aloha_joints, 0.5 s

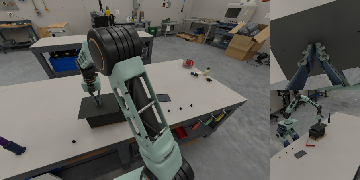R joints -21 30 0 90 0 60 27, 524 193 186, 0 0 -100, -10 -100 0, 7. Torso joints 305. Base. Camera 1 108 691, 72 -25 -65, -32 -95 0
[-0.371, 0.529, 0.004, 1.570, -0.006, 1.043, 0.474, 0.05, 0.305, 0.000, 0.000, 0.000]

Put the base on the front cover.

[-0.347, 0.533, 0.001, 1.563, -0.003, 1.046, 0.447, 0.00, 0.305, 0.000, 0.000, 0.000]
